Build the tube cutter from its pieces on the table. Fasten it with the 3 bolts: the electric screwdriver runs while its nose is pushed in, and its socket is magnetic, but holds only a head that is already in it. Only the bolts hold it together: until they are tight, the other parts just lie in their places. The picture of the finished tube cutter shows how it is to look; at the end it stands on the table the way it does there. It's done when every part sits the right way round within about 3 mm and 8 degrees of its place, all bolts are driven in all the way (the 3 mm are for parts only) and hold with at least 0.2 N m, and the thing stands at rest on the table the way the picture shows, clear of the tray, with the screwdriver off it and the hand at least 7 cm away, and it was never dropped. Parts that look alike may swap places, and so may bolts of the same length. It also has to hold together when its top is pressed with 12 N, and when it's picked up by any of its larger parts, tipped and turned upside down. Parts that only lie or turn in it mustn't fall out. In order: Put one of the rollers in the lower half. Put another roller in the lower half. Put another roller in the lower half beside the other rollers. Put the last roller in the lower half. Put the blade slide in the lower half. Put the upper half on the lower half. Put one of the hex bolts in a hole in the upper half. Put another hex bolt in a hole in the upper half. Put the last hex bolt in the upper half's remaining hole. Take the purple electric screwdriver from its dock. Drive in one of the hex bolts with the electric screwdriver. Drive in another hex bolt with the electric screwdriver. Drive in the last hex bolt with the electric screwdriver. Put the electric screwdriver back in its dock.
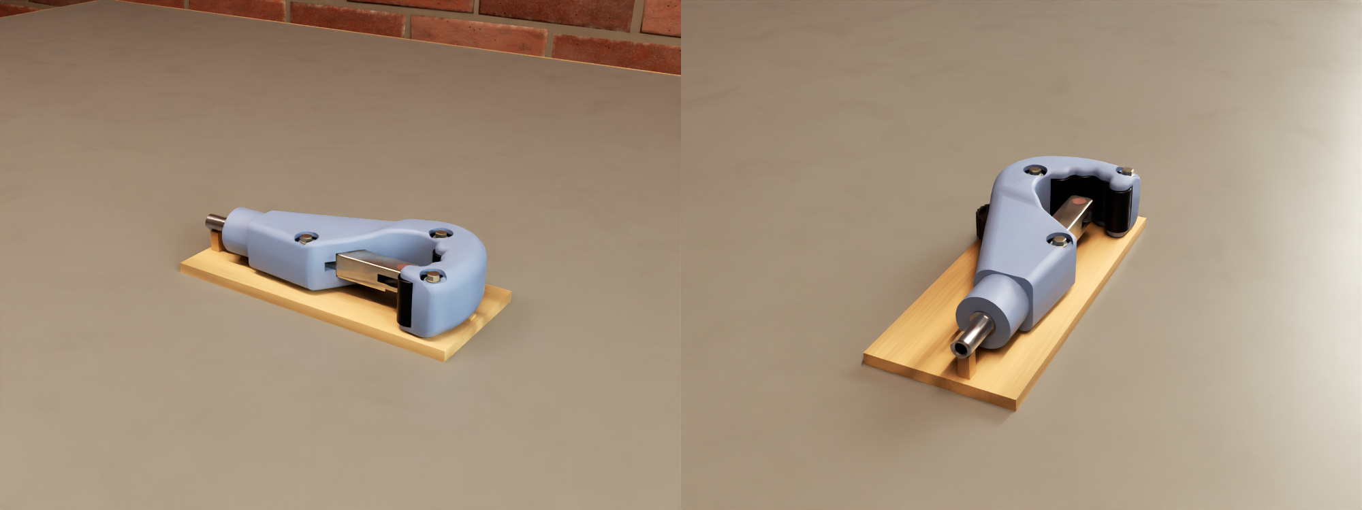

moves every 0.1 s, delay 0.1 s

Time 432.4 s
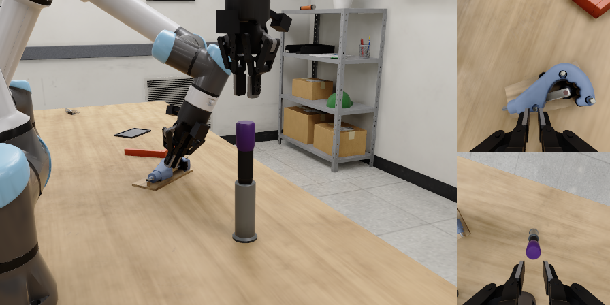C516 R507526444500600500564500423028 L463584521456590497566535566013

hold
hold
hold
hold
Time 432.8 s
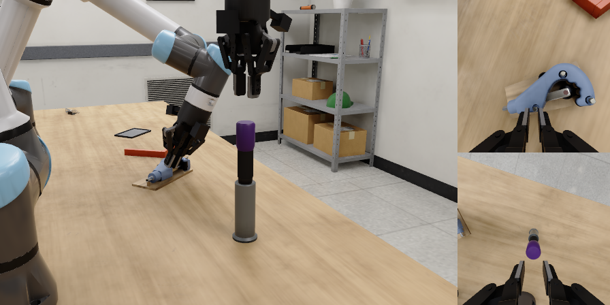C516 R507526444500600500564500423028 L463584521456590497566535566013

hold
hold
hold
hold
